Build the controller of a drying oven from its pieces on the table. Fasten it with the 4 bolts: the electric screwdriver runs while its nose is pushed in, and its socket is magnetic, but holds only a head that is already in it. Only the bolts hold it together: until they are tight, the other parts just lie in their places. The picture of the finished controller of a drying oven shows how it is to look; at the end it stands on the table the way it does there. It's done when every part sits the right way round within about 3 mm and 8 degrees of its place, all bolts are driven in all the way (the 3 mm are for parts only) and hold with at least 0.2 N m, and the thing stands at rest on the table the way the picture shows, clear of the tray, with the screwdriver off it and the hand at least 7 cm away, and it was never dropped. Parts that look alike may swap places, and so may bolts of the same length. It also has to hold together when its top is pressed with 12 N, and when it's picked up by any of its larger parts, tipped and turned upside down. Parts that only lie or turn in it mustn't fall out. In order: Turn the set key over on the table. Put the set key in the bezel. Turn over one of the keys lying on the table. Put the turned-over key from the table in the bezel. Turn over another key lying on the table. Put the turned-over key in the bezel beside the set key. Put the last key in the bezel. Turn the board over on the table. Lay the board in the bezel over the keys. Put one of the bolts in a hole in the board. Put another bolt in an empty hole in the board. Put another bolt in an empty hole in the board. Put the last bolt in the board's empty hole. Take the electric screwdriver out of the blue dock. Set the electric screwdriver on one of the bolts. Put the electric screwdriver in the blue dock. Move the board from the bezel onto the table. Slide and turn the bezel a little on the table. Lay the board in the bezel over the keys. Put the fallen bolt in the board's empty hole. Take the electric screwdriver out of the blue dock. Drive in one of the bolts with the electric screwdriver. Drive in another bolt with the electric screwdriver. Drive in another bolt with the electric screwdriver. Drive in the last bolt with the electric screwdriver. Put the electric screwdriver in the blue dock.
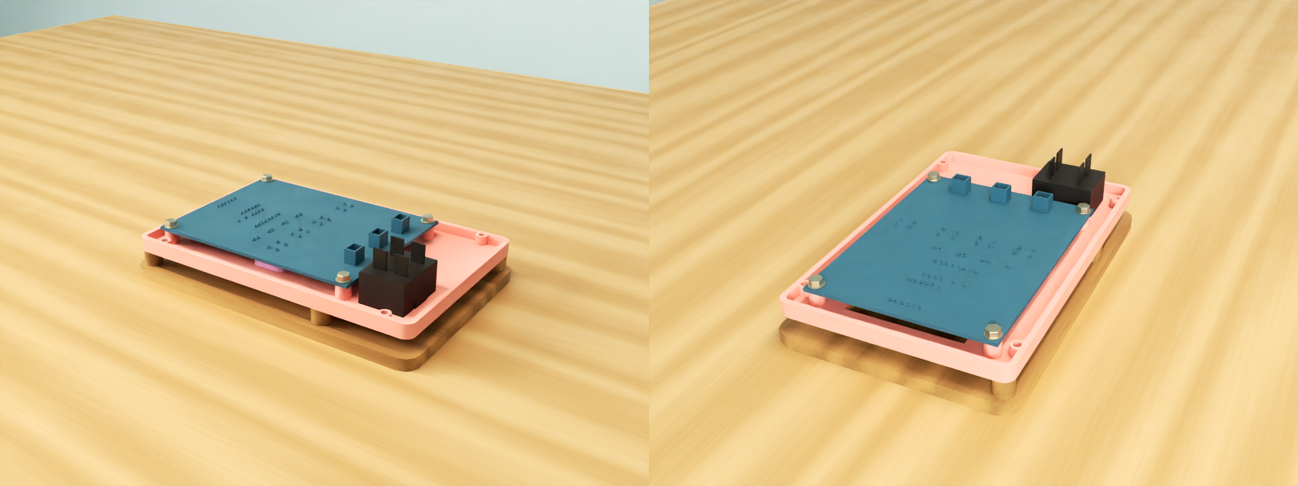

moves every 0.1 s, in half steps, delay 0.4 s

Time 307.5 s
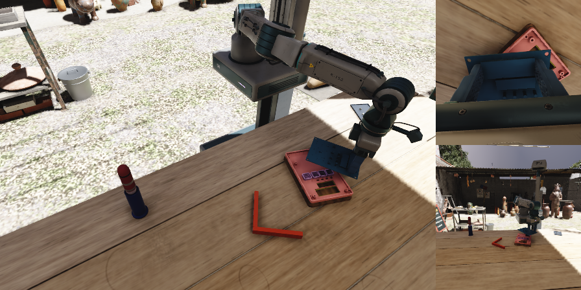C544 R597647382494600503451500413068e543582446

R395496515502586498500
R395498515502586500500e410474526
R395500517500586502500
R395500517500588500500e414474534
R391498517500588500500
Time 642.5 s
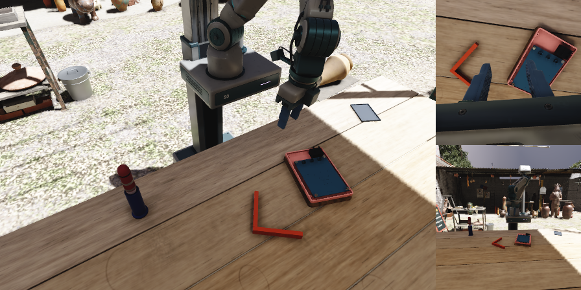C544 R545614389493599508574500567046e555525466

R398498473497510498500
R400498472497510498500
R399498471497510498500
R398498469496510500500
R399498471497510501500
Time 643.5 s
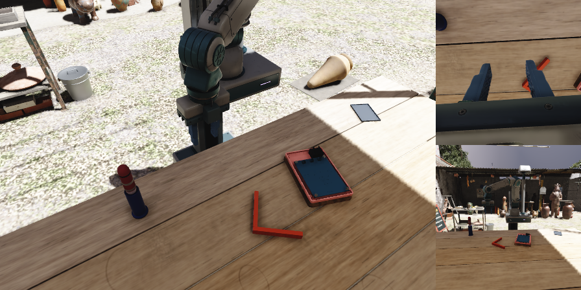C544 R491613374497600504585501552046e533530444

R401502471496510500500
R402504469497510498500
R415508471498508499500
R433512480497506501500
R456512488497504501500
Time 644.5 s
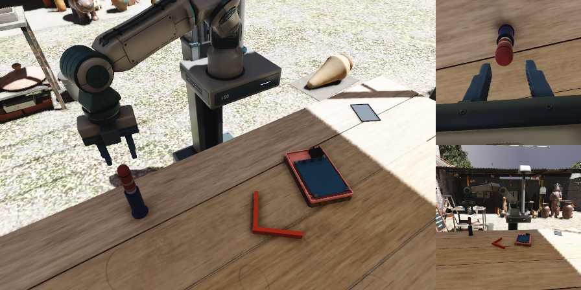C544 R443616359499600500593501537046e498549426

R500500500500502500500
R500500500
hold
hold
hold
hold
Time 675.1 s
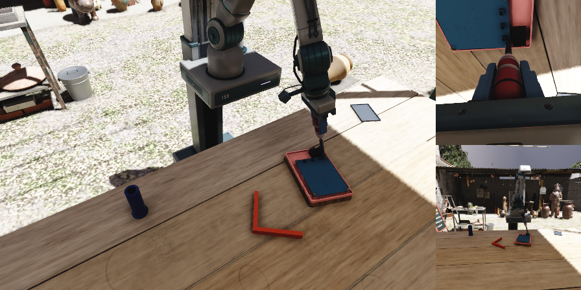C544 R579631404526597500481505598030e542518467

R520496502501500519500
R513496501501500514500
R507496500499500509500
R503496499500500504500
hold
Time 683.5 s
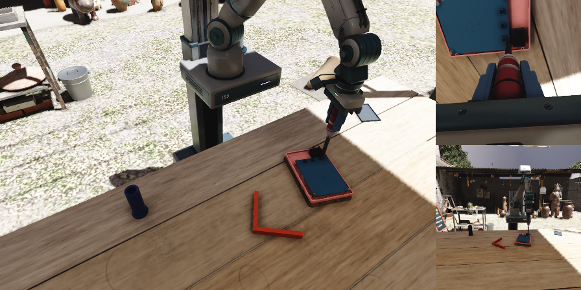C544 R585630403503600504481497598030e554524468

R485508475519500479500
R484510477519500479500
R484510479517498482500
R488510484512498486500
R495508493508500491500
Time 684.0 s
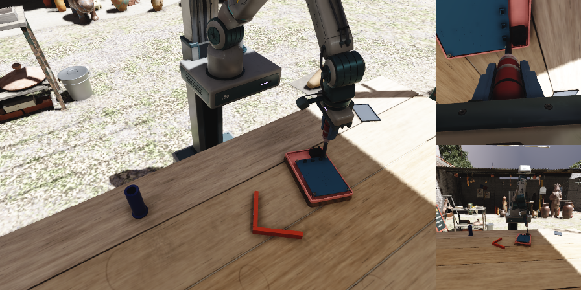C544 R581632397521595521480483596030e547529454

R498506499505500496500
R500504500
hold
hold
hold
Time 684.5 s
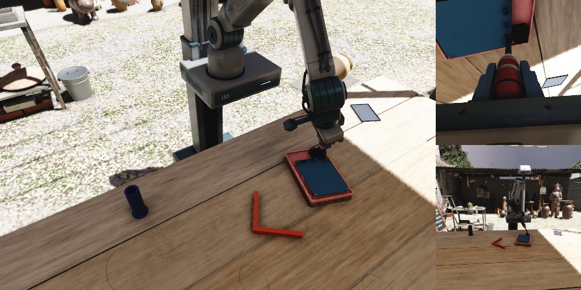C544 R578635393532589532476475594030e543534445

R500500500501500498500
R500498500
hold
hold
hold
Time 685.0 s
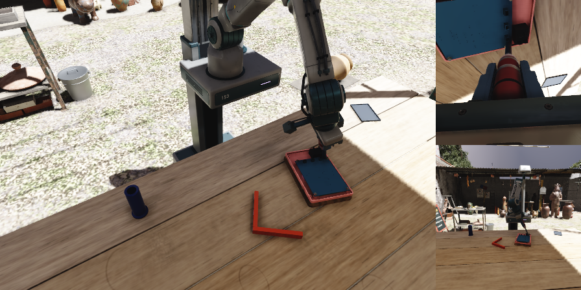C544 R578635393532589533476474593030e543535444

R501504503
R504508505
R506510506
R504512505
R502514504
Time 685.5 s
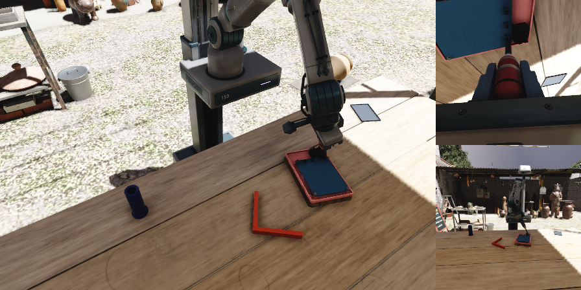C544 R578635393533588534476473593030e543535444

R501512503
R499512502
hold
R499512502
R499514502
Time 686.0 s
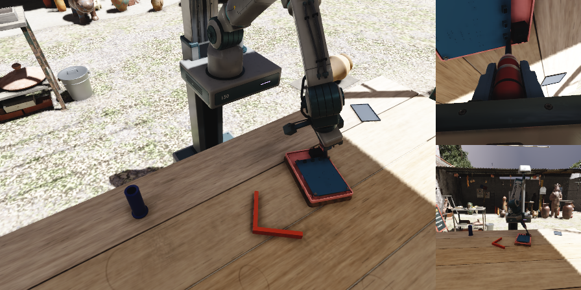C544 R579637395534587534475473593030e543535444

R499514502
R499514502
hold
hold
R500514504
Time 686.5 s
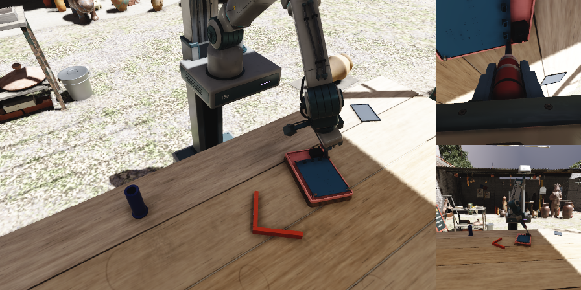C544 R580637395535587534475473593030e543536444

hold
hold
hold
Re498502499
hold
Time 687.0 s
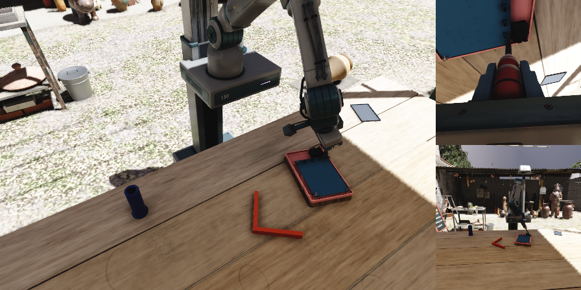C544 R580637395535587534475473593030e543535444

R499514502
R499512502
R499508502
R502502501495500509500
R504496505492500509500
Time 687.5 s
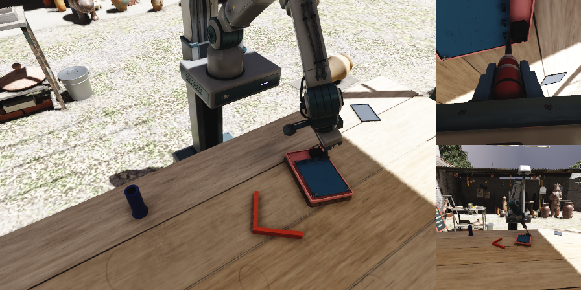C544 R579637395535587534475473593030e542535443

R508494509490500513500
R512494511487500515500
R514494515485502519500
R517494519482502519500
R517494519479500520500
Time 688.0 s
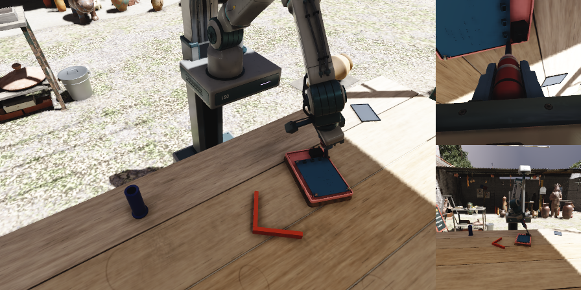C544 R580636395532589533476474594030e543534445

R519496518479500520500
R518496517481500521500
R518494517482500519500
R515494518483498518500
R513494517485498514500
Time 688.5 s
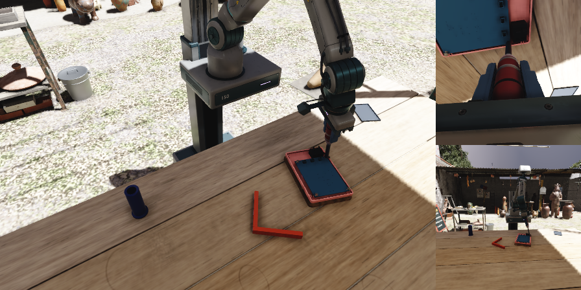C544 R585634400516597517480487597030e551527459

R509494512490498510500
R505494507494500506500
hold
hold
hold
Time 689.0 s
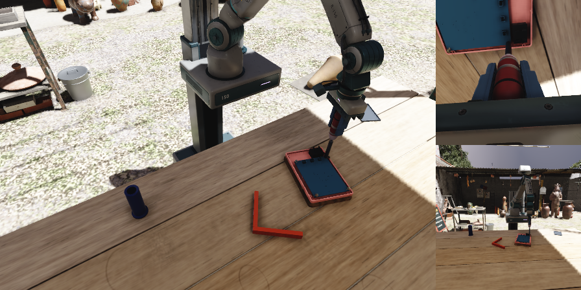C544 R589633404501600501481499598030e557525470

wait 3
R500502500
R500506500
R497510501
R497512501
R497514501
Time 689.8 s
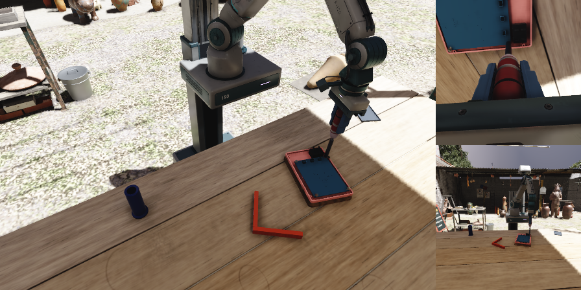C544 R589632405499600500481500598030e558525470

R500512500
hold
R496510502
R499512502
hold
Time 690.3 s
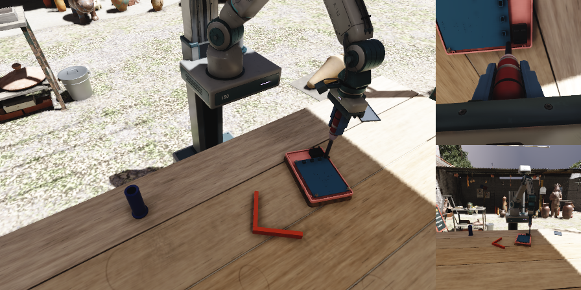C544 R589634405500600499481501598030e558525470

hold
R499512502
hold
R498514503
hold
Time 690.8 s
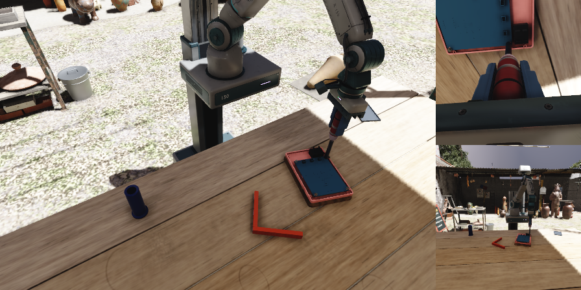C544 R589634404500600499481501598030e558526470

hold
R498512503
hold
hold
R497514501
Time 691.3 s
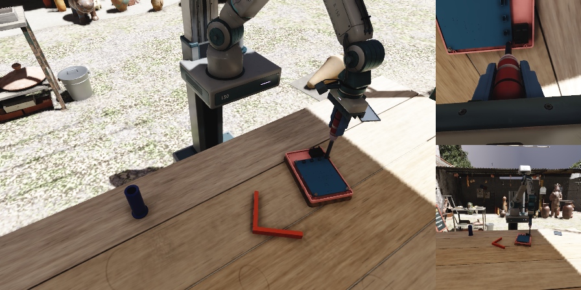C544 R589634405500600499481501598030e558526470

hold
hold
hold
R500512504
hold
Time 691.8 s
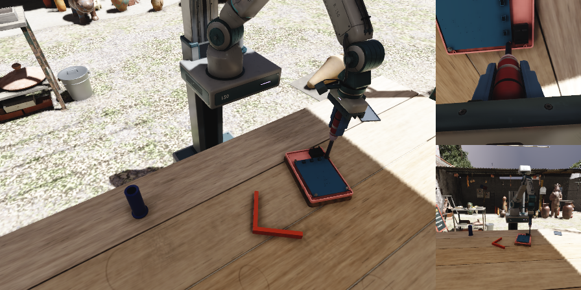C544 R589634404500600499481501598030e559526470

hold
R498514503
hold
hold
hold
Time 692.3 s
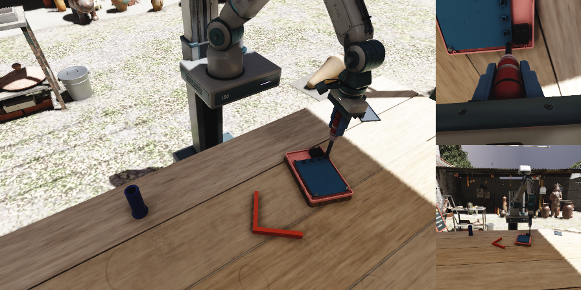C544 R589634404499600499481501598030e559526470

hold
hold
hold
hold
hold
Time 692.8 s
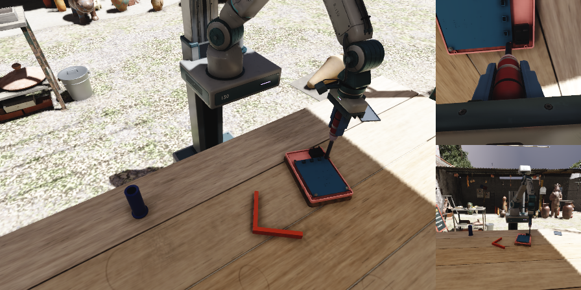C544 R589634404499600498481501598030e558526470

hold
R500512504
hold
R498514503
hold
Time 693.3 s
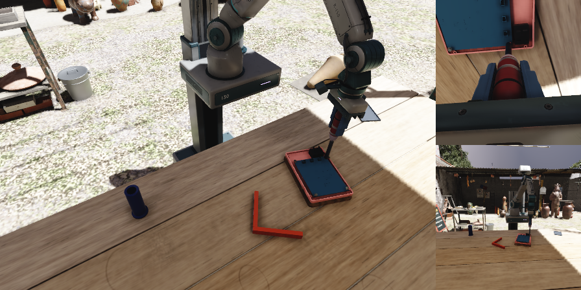C544 R589634404500600499481501598030e558526470

hold
hold
hold
hold
hold
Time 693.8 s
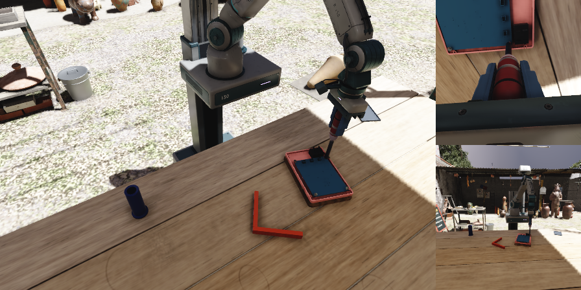C544 R589634404500600499481501598030e558526470

hold
hold
hold
hold
hold
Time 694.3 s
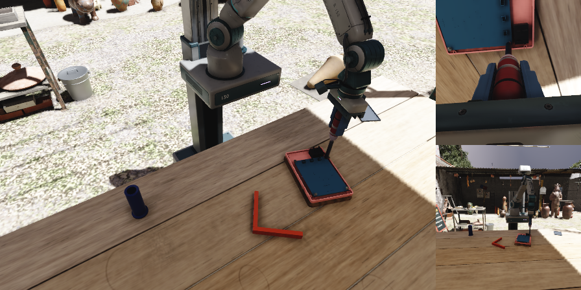C544 R589634404500600499481501598030e558526470

hold
R499512502
hold
R496514502502500504500
hold
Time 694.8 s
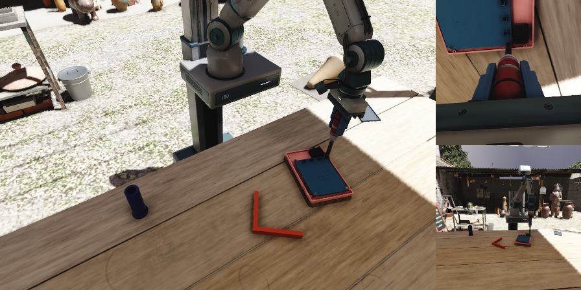C544 R589634405500600499481501598030e558526470

R498514503
hold
hold
hold
hold
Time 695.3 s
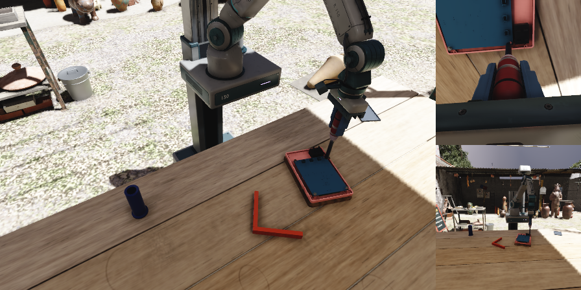C544 R589634404500600498481502598030e558526470

hold
hold
hold
hold
hold
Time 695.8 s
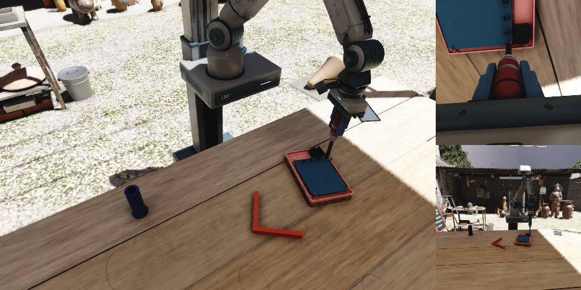C544 R589634404500600498481502598030e559526470

hold
hold
hold
hold
R498512503
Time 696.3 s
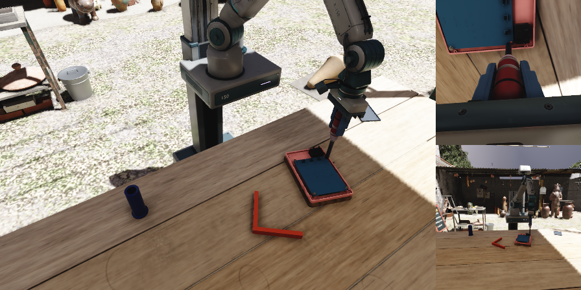C544 R589634404500600498481502598030e558526470

hold
hold
R497514501
hold
hold
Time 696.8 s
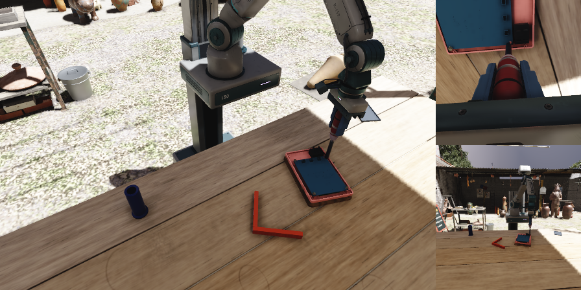C544 R589634405500600498481502598030e559526470

hold
hold
hold
hold
R498514503
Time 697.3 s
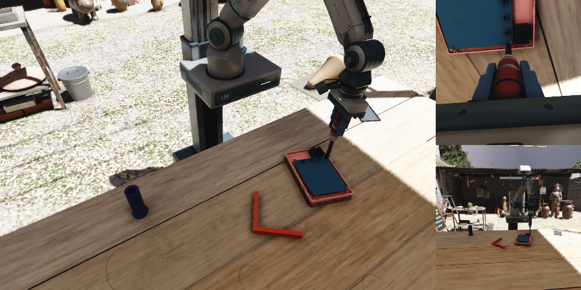C544 R589634404500600498481502598030e558526470

hold
hold
hold
hold
hold
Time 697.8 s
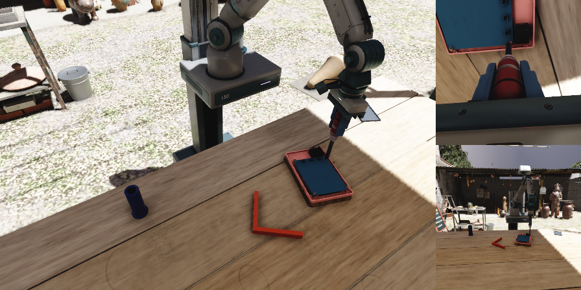C544 R589634404500600498481502598030e558526470

hold
hold
hold
hold
hold
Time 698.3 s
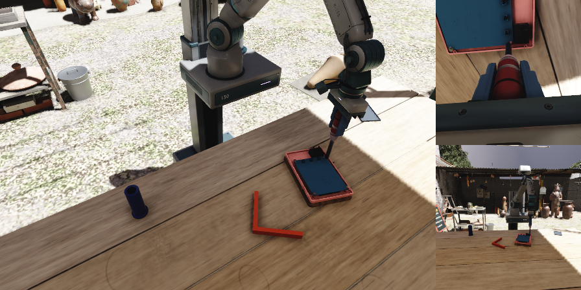C544 R589634404500600498481502598030e558526470

hold
hold
hold
hold
hold
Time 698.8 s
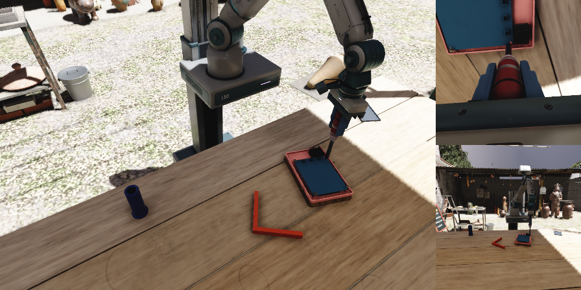C544 R589634404500600498481502598030e559526470

hold
hold
hold
hold
hold
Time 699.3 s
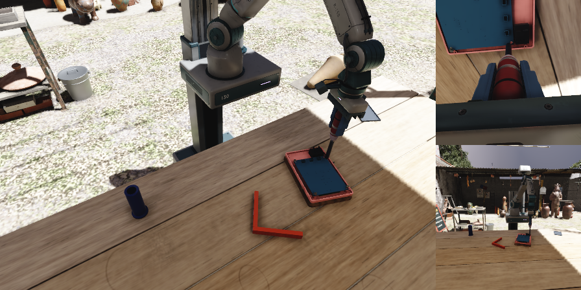C544 R589634404499600498481502598030e559526470

hold
hold
hold
hold
hold
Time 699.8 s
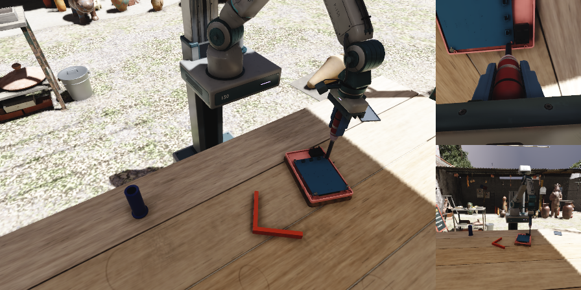C544 R589634404500600498481502598030e558526470

hold
hold
hold
hold
hold
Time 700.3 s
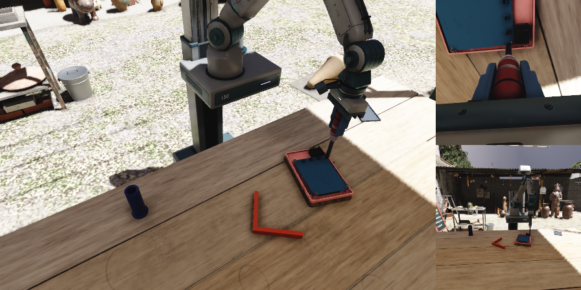C544 R589634404500600498481502598030e559526470

hold
hold
hold
hold
hold
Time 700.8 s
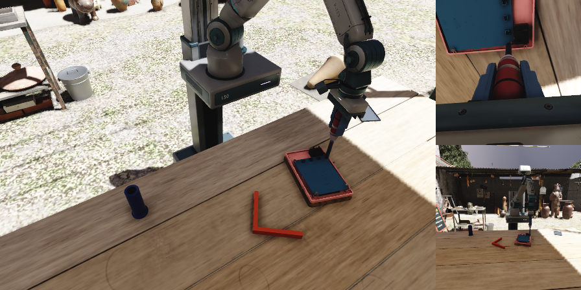C544 R589634404499600498480501598030e559526470

hold
hold
hold
hold
hold
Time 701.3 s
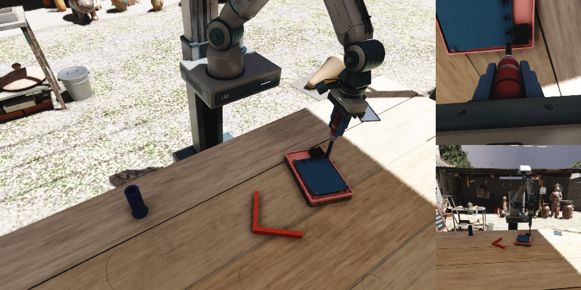C544 R589634404499600498480502598030e559526470

hold
hold
hold
hold
hold
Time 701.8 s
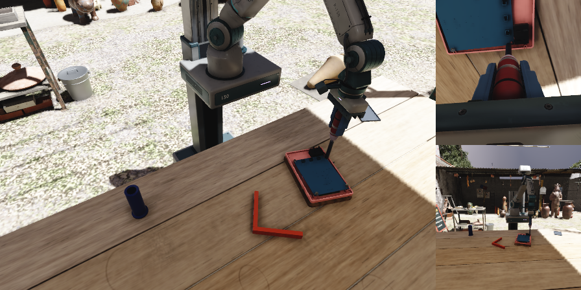C544 R589634404499600498480501598030e559526470

hold
hold
hold
hold
hold
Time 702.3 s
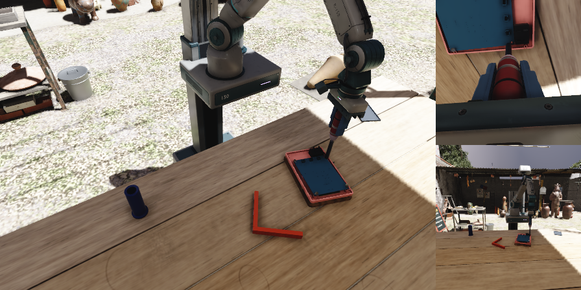C544 R589634404499600498480502598030e559526470

hold
hold
hold
hold
hold
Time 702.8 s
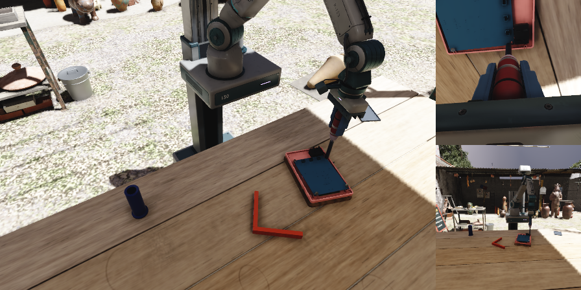C544 R589634404499600498480502598030e559526470

hold
hold
hold
hold
hold
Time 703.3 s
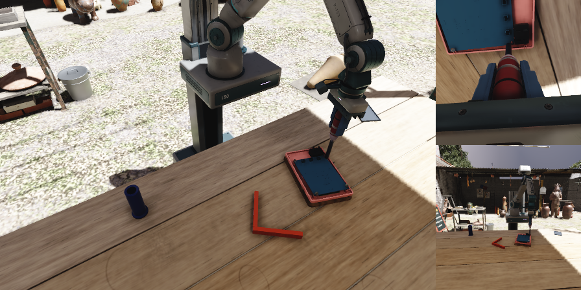C544 R589634404499600498480501598030e559526470

hold
hold
hold
R498512503
R499510502
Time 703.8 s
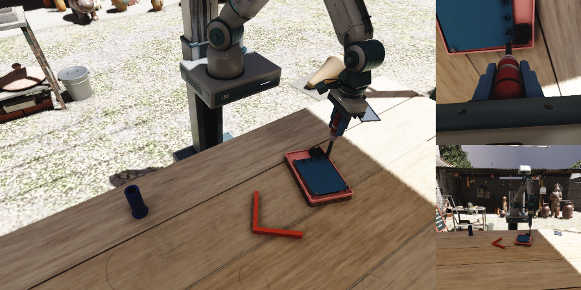C544 R589634404499600498480501598030e559526470

R499506502502500501500
R500502500
R500496500500500500500
R500492500
R500488500
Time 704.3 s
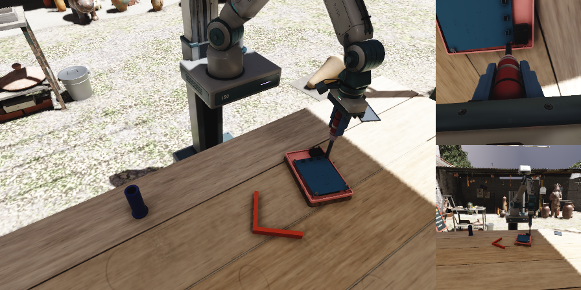C544 R589634405499600499480501598030e559526470

R501480498
R500478500
R499480502
R499484502
R500488500
